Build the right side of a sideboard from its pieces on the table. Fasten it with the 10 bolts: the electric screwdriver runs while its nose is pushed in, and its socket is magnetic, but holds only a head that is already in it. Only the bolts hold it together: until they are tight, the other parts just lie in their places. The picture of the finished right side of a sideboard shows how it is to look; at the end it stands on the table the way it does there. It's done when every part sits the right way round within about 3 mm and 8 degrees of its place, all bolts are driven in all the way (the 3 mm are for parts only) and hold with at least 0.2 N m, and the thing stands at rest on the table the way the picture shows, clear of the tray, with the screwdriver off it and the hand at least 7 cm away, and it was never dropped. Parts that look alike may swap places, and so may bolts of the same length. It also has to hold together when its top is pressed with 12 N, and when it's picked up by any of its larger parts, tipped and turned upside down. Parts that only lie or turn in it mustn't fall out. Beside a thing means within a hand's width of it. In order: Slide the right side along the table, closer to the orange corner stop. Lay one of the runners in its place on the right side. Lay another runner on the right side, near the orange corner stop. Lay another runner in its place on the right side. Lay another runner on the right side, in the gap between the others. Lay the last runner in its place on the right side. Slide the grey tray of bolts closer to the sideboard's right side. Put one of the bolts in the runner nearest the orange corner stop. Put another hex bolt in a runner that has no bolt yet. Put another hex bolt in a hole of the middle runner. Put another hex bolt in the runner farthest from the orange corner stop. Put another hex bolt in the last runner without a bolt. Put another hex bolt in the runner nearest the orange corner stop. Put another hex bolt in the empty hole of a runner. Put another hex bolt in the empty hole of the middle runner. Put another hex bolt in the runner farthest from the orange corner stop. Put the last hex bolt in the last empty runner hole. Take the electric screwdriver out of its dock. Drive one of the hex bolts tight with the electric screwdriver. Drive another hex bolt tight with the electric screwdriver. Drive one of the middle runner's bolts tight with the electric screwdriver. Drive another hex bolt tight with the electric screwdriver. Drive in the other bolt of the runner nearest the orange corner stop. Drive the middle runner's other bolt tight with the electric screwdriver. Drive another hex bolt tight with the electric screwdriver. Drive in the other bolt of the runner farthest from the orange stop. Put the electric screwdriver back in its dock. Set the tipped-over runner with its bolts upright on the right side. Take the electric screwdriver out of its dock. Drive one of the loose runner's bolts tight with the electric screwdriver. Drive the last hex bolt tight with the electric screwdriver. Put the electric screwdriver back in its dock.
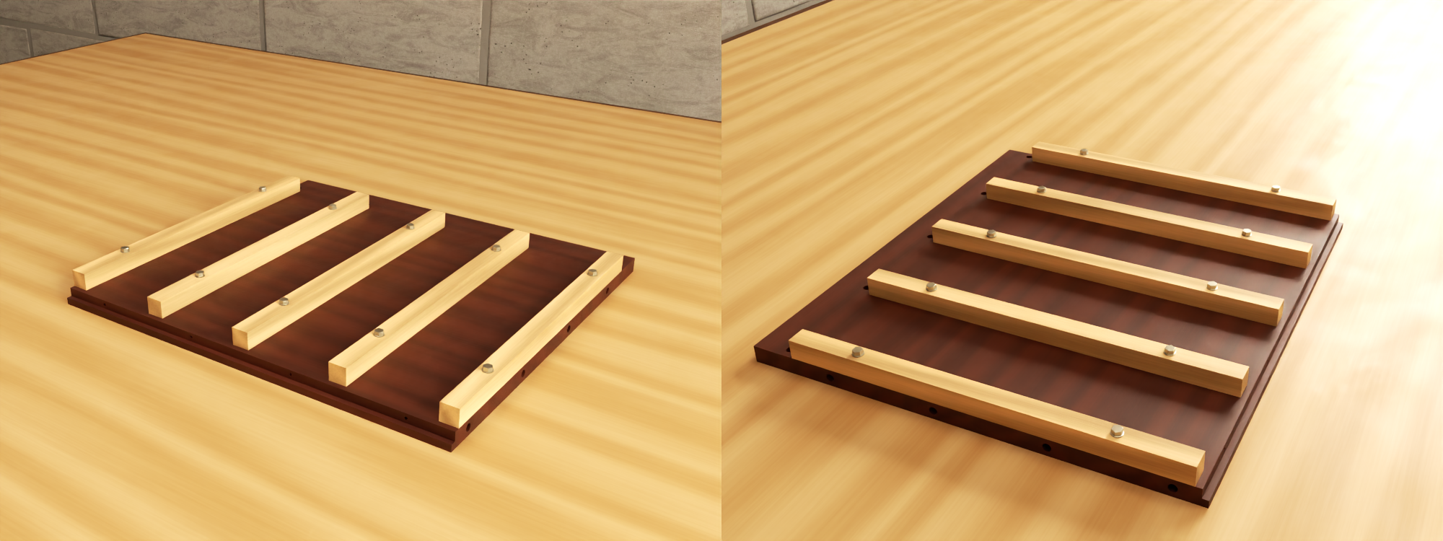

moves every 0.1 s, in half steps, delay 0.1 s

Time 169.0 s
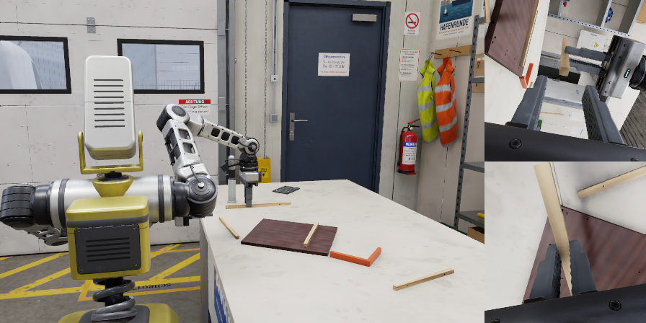C511 R508607590500600499477500597012e448527558 L476606582597501524501400501039e356615545

L529502508
L541500510500502500497
L548500513500502500507e546482514
L548502513500500500490
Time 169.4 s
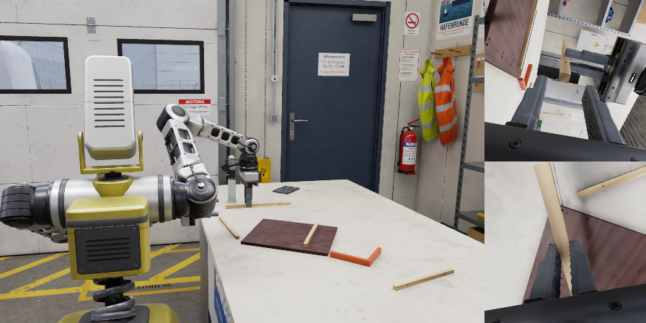C511 R508607590500600500477500597012e448527558 L483606584597501523500400501039e361612547

L541502510500500500495
L531500510
L521502506
L512502504
